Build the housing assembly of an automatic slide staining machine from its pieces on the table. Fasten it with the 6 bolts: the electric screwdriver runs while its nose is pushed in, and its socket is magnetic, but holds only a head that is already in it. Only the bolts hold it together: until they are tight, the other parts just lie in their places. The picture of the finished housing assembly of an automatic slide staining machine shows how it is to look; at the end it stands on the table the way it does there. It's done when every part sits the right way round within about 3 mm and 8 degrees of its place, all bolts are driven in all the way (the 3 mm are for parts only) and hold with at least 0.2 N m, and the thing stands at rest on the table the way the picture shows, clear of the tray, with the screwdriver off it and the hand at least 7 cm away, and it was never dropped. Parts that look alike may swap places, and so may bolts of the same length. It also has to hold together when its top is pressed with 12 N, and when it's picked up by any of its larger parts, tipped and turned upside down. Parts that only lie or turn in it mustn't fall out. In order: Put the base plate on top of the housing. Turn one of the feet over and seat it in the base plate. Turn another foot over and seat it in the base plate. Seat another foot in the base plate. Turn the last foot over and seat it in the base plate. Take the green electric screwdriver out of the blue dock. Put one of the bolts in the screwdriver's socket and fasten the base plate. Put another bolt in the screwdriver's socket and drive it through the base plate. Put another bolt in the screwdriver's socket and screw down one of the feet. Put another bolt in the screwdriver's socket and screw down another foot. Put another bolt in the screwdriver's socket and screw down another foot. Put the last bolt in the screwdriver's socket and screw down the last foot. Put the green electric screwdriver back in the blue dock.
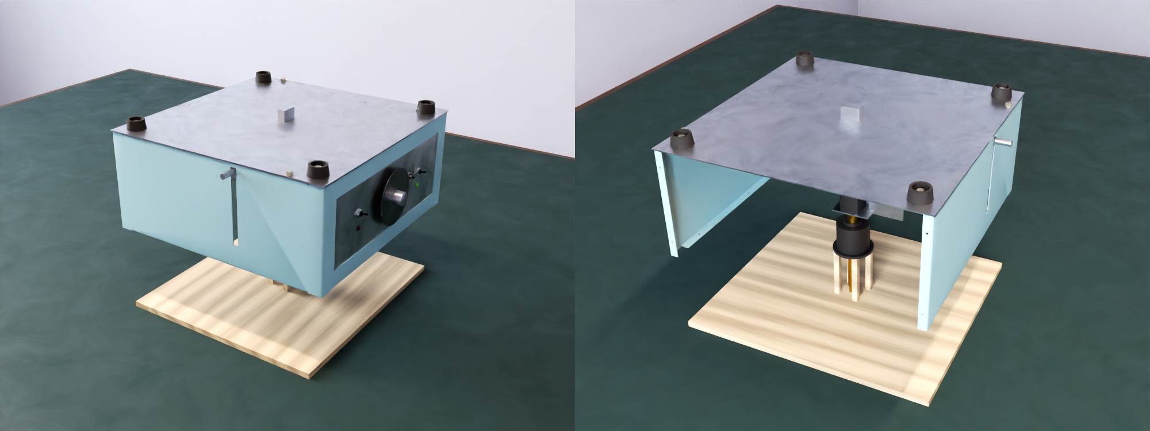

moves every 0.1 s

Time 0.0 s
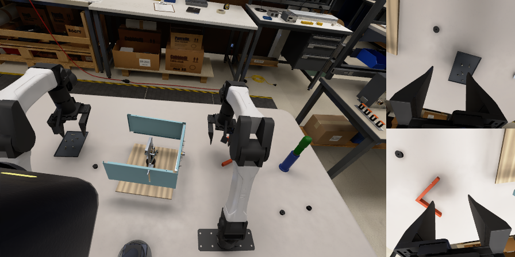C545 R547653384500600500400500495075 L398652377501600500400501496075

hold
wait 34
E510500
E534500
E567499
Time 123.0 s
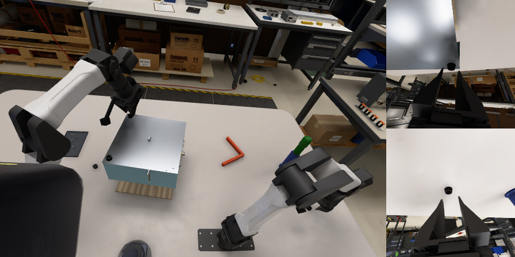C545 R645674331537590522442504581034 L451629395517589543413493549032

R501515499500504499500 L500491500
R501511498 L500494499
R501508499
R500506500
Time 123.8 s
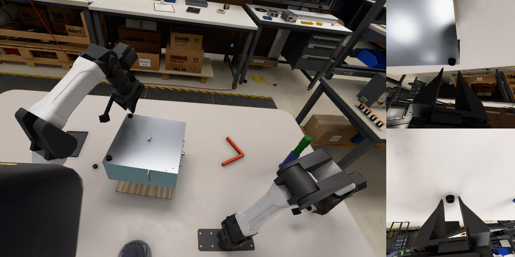C545 R645680331539590520445505583034 L451626395517589543413493549032

hold
R500501499500501500496
hold
R500501500500500500496
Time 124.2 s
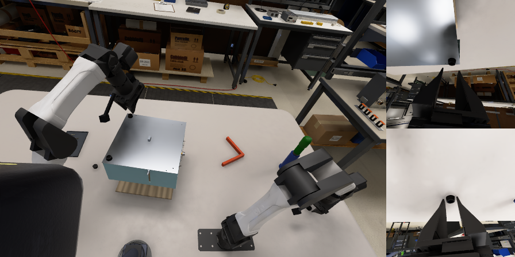C545 R646680330539590520445505583023 L451626395517589543413493549032

hold
R500501500500500500496
hold
R500501501500500500496
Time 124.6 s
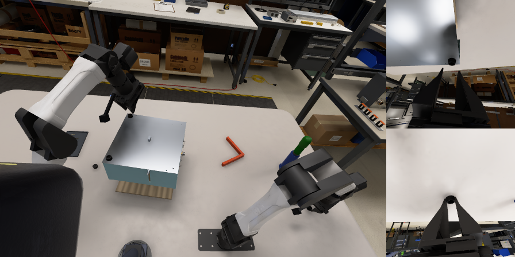C545 R646680330539590520445505583019 L451626395517589543413493549032

hold
R500501500500500500496
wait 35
R500500500 L499500499500501500505
R500496500 L495497497500504500500
R499491501 L489494494500508500500
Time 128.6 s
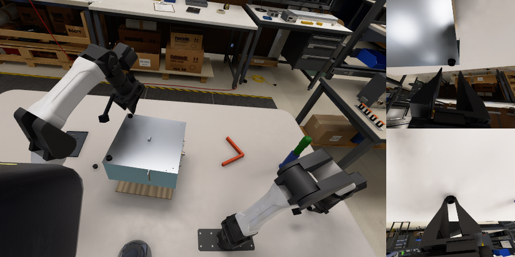C545 R646679330539590520445505583018 L451626394517589542414493550037

R496481503501499501500 L480492488499515500497
R491472506501498502500 L472494482497522501500
R484463512502496503500 L466502477495527502500
R477458517502494503500 L464512474493529503500
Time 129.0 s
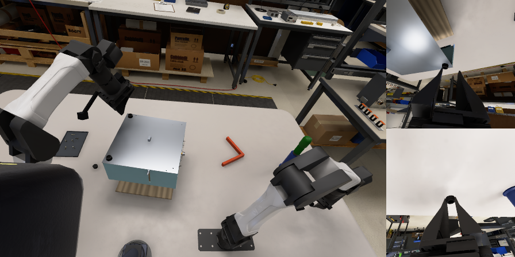C545 R642670333536591522442503582018 L441625388526590534429494570034

R472457521502493504500 L465523473493529503500
R468457524502492504500 L467532475494529503500
R464459525501491504500 L472540479495527502500
R461461526501490504500 L476544483497526500500
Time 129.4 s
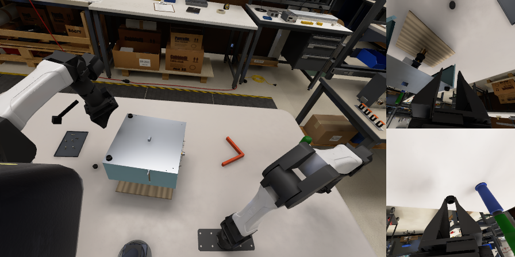C545 R631654341529592527434499576018 L430635379532594515460499591034

R457464525501488504500 L479547485498525499500
R455468523501488504500 L482547484500523498500
R452470521501487503500 L484549483500521498500
R450471520501486503500 L485548481500519498500
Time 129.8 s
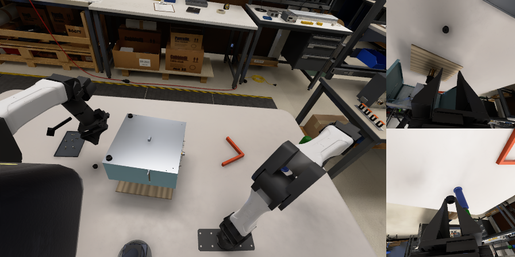C545 R616643348521593531425495566018 L423651374536593505486500599034

R448473518500485503500 L487546479501518497500
R448475515500485503500 L488540479501515497500
R446477513500484503500 L492531483501511498500
R444479512500483502500 L495521489500507499500
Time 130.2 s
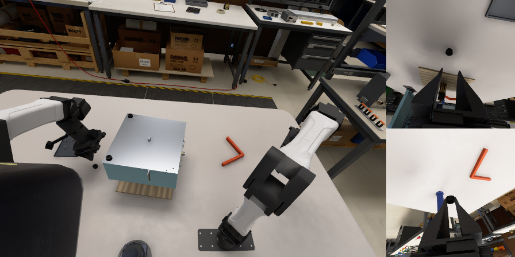C545 R597633354511593535414492550018 L419668366539592498507499600034

R443482510499481502500 L497511494500504499500
R442483508500480501500
R441485507501478500500
R441486507502477500500
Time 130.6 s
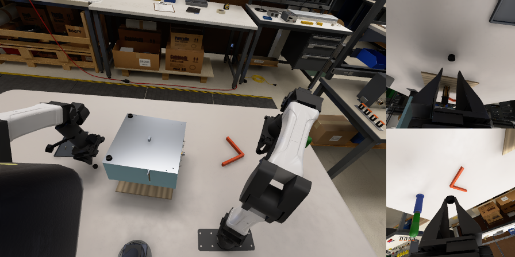C545 R575626357501593536404490527018 L418671364540592496512499599034

R441487507503475499500
R441488504503474499500
R440490499503474499500
R439493493502473499500
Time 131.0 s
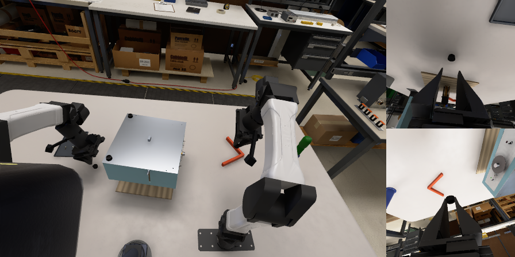C545 R553622359489592538401490494018 L418672364539592496512499599034

R438496487502472498500
R441500481501472498500
R443503475500472497500
R444506472499471496500
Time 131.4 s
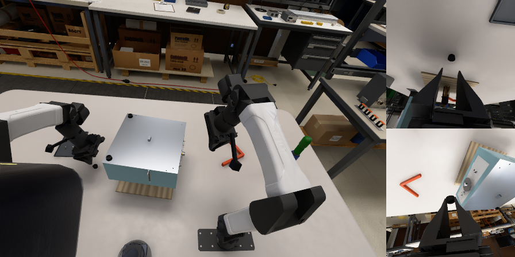C545 R528621351476591533411493455018 L418672364539592496512499599034

R445508472501471496500
R446509474503472496500
R448511478505475497500
R452511483506478499500
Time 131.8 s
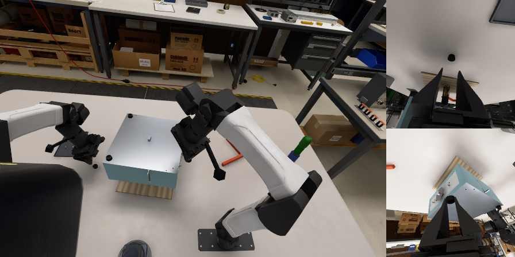C545 R507624341470592526433499426018 L418672364539592496512499599034

R462510488505484500500
R474507492503490500500
R486504496502495500500
L501500500
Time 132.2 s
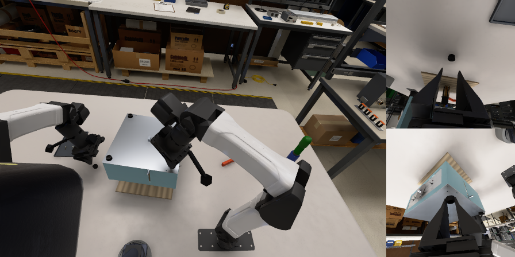C545 R497627337465590525446502416018 L418672364539592496512499599034

hold
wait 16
R500501501
R501503502
R501506503
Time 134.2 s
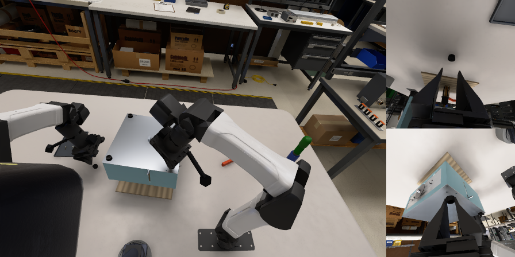C545 R496627337465590525446503416018 L418672364539592496512499599034

R501508505500500499500
R501510504
R501510503
R501508502
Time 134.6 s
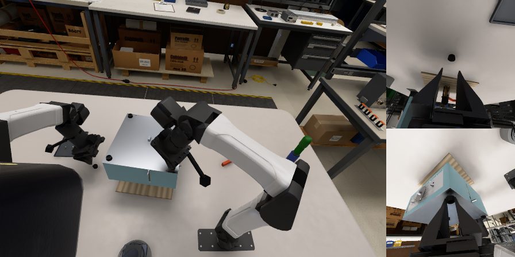C545 R497630338466591525446503416018 L418672364539592496512499599034

R501505501
hold
R501503500500500500514
hold
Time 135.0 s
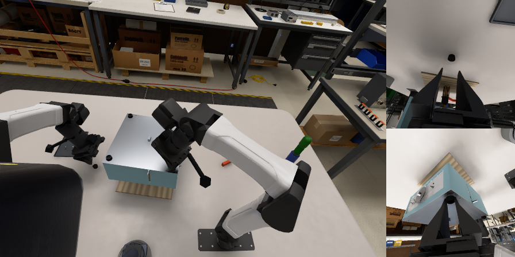C545 R497632339465590526446503416025 L418672364539592496512499599034

R500502499499499499500
hold
hold
hold
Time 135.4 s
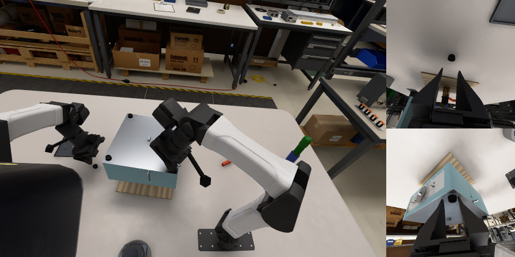C545 R497632339465590526446504416032 L418672364539592496512499599034

hold
hold
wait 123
R501501499 L500502500500501500500
R501499498 L501504500501502501500
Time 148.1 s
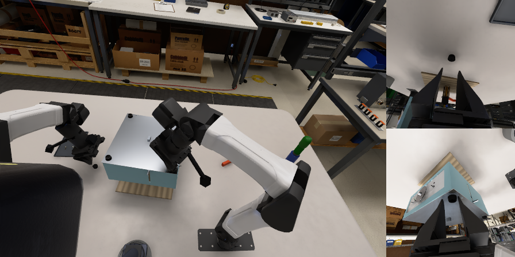C545 R497632339465590526446503416032 L418672364539592496513499599034

R501495498 L501510500501503503500
R501491499 L501515500501505504500
R500488499 L501518500500506504500
R500487499 L501518500500505504500
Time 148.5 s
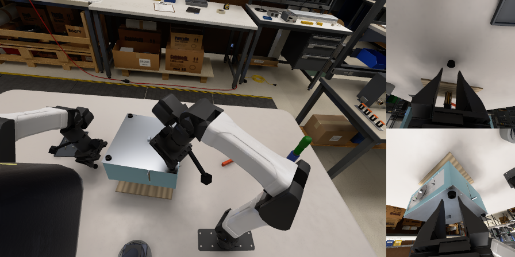C545 R497628339466591525446503416032 L418677364535594494519500598034

R500489499 L500515500501503503500
R500492498 L500512500
L500508500
R500498499 L500505500500501500500
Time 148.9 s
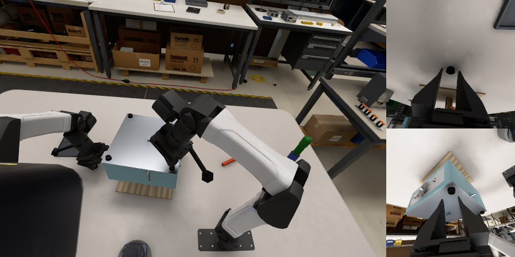C545 R497625339466591525447503415032 L418681364533594494520499598034

hold
hold
L500501500500500500496
hold
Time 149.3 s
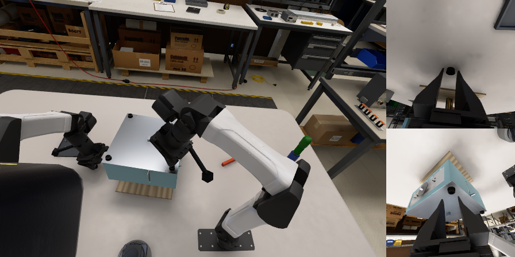C545 R497625339466591525447503415032 L418682364533594494521499598030

L500500500500501500496
hold
L501500500500500500496
hold
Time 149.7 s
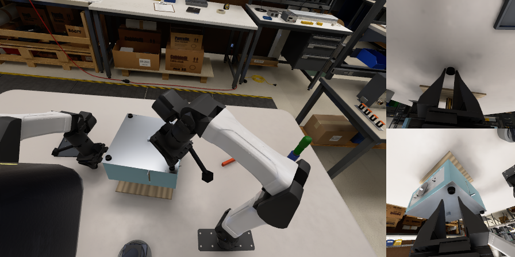C545 R497625339466591525447503415032 L418682364533594494521499598022

L500501500500500500496
hold
L500500500500500500496
hold
L500501500500501500496
hold
hold
L501500500500500500500
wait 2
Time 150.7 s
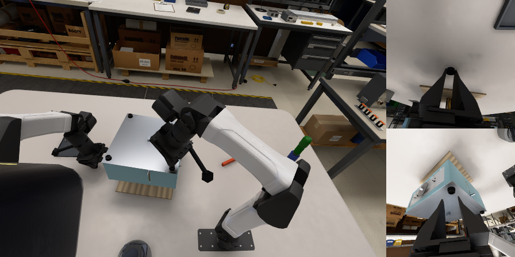C545 R497625339466591525447503415032 L418682364533594494521499598018

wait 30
R500499499499501500505 L500500500
R502495497497502501500 L500496500
R503488494494505504500 L500490500
R502478492491508509497 L500478498502500500500
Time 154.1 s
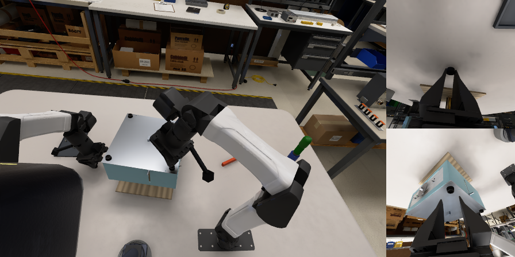C545 R498623338465591523444499417037 L418680364533594494521499598018

R499468492489512514500 L501467494503500499500
R493458497489513520500 L500455489507499497500
R488452502491514524500 L501449485510499495500
R485447505492513526500 L505445485515498492500
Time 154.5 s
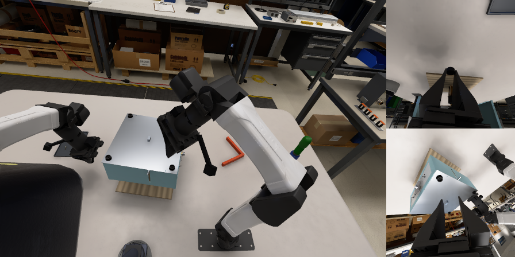C545 R496609337448583518435474428034 L419665360536593502520490597018

R486445505492512527500 L509444487519496490500
R489443505492510527500 L517445494524495487500
R492443503492509526500 L524447502526494484500
R494442501493507526500 L530448510527494480500
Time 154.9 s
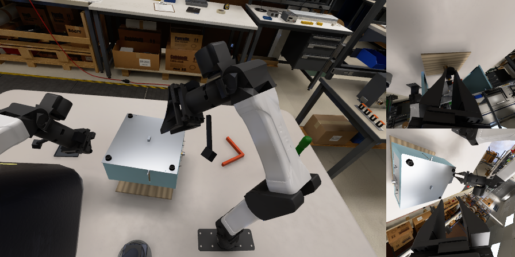C545 R491588339425563518440445442034 L424645359547582531511459591018

R496443500493505525500 L534448514525495477500
R499444500495503524500 L539448516523497475500
R501449501497501521500 L543448515521498474500
R501461501499500516500 L543448510518500473500
